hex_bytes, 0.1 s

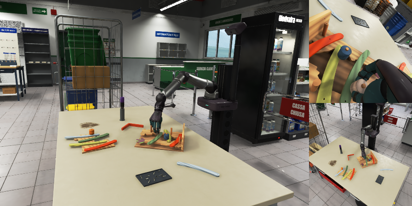R 39 515 1417, 3 100 -1, -32 0 -95, 21, tips 18 29 124, 23 64 125, 6 67 125, -10 43 55, -21 42 51. Base. Camera 573, 1 22 98, 100 -3 0

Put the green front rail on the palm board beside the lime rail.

800800800800800800EE97E778D81A80081A80D80084D819800800800800800800800800800
